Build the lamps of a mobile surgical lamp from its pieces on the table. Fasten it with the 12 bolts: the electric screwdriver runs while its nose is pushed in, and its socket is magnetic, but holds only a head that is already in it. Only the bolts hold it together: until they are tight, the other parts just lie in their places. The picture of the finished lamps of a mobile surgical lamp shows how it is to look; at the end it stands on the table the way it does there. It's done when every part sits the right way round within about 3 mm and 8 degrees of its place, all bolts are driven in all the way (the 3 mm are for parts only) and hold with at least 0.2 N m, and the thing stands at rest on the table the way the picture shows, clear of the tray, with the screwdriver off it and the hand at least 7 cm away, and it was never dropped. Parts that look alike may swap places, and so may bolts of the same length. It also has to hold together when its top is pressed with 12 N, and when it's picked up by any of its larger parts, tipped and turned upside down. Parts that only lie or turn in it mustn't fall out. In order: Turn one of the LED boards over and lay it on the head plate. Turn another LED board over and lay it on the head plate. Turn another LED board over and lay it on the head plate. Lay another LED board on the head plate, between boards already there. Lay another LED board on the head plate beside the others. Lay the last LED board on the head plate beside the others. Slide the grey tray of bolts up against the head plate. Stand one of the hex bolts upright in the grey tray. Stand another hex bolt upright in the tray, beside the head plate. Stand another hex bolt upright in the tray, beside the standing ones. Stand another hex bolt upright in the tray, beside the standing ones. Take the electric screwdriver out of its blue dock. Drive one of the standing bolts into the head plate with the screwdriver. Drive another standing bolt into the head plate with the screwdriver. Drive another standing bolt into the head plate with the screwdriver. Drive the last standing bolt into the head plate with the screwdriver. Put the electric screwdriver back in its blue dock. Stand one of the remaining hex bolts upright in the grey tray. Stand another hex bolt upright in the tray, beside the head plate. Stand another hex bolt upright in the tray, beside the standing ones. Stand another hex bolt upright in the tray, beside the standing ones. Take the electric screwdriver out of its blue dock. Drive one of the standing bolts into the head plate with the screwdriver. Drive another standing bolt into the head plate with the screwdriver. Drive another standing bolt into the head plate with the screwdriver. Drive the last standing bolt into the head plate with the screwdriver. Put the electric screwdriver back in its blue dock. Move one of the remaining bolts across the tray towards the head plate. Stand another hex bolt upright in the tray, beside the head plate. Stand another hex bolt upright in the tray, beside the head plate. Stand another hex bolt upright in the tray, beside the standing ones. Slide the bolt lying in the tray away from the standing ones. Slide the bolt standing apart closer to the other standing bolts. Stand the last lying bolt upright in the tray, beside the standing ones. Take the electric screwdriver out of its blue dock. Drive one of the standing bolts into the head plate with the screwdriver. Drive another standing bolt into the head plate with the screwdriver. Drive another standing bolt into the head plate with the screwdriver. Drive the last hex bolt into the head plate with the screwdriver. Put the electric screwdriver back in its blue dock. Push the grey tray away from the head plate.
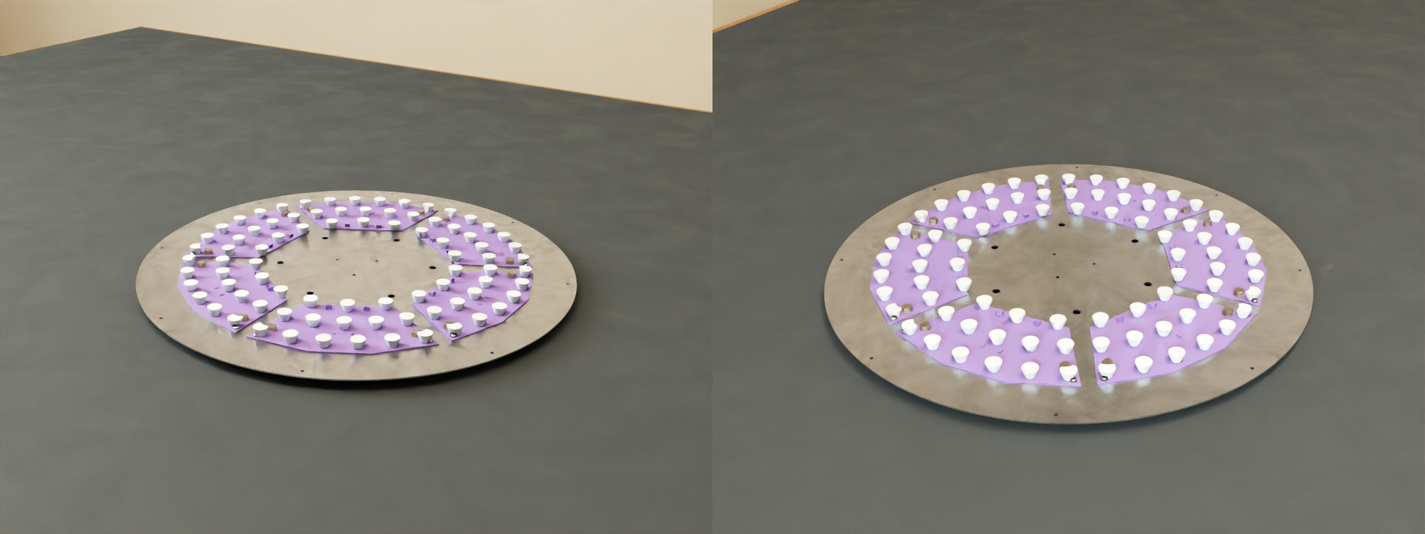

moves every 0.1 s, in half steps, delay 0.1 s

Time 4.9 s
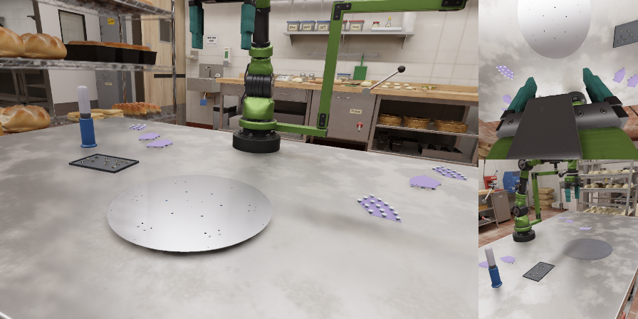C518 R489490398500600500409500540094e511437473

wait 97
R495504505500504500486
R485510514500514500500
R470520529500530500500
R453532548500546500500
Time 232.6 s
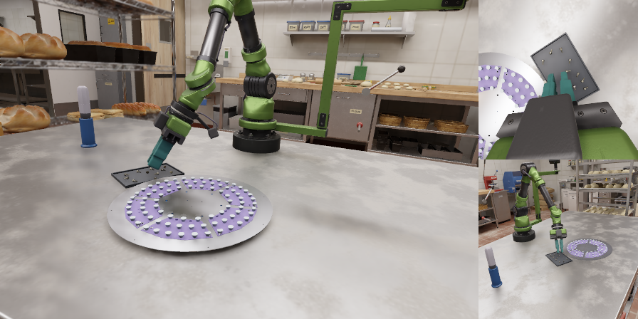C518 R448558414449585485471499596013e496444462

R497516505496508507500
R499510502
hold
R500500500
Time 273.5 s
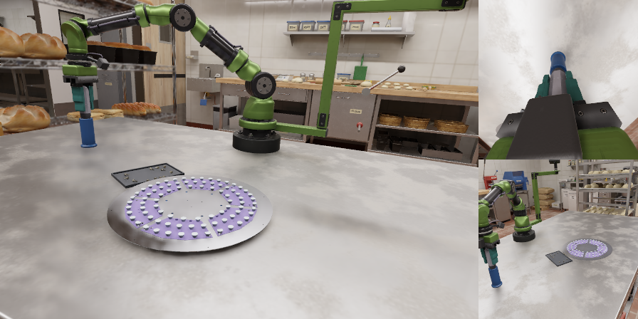C518 R380536475499600500515500599030e456465482

hold
hold
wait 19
R500492500
R500474500
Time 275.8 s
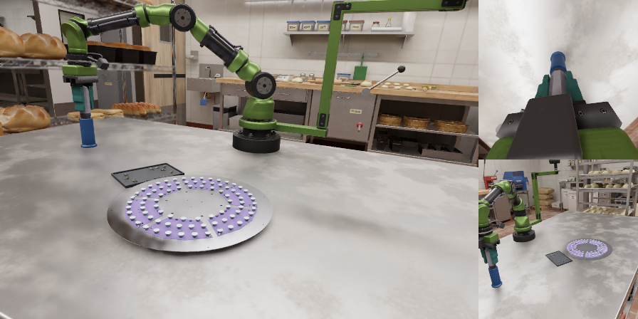C518 R380536475499600500515500599030e456465482

R498450501
R497432503
R499420502
R502410501
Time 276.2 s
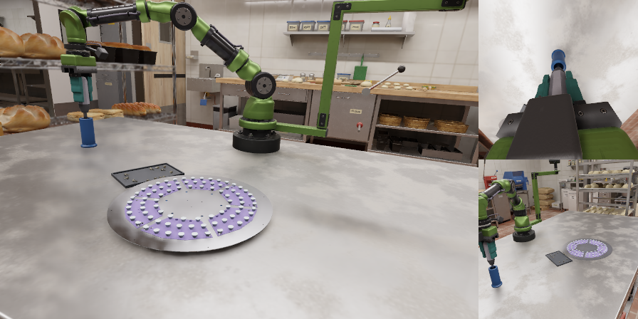C518 R379525475499600500515500599030e457464483

R515414494500496500500
R537434478500488500500
R557462458500476500500
R565492441500464500500
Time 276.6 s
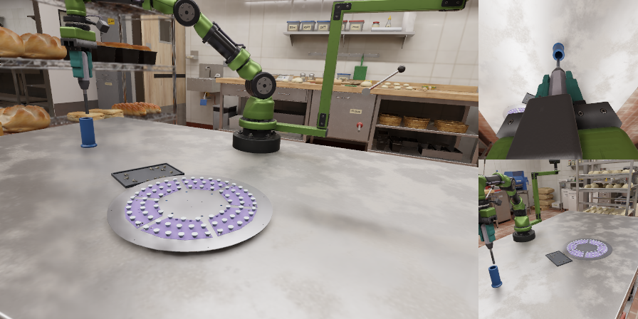C518 R383510473499600500511500599030e461460482

R568510430501450502500
R572518429499438504500
R574520430497430505500
R577520432497424505500
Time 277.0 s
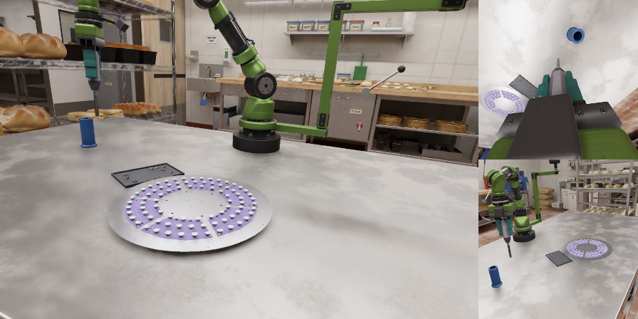C518 R400511458496600499468500595030e478446480

R579522433497422505500
R579526433495420505500
R579526433493420506500
R578526436493420504500
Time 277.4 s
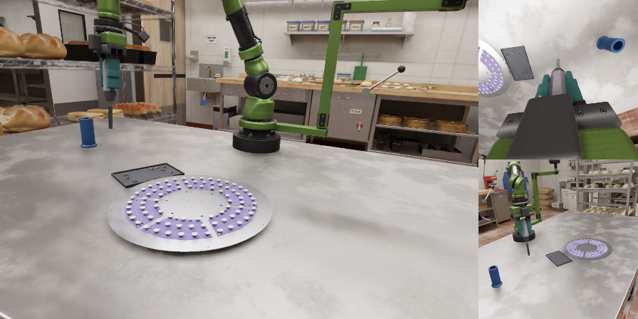C518 R417517443494600493420500560030e489440482

R577526434492420502500
R577524434492420500500
R579522433492420500500
R581524433492420500500
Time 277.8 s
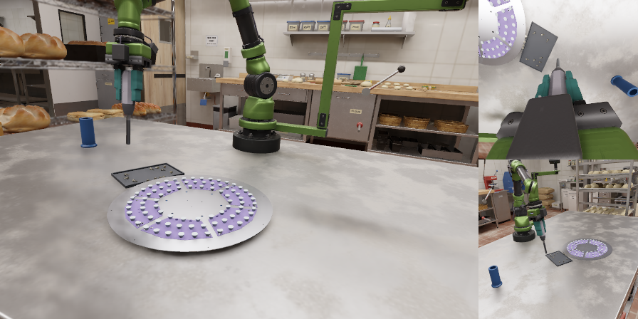C518 R432522430498599485401500512030e492439482

R580526435493424498500
R573528441493430498500
R558530453495446497500
R534530472498470499500
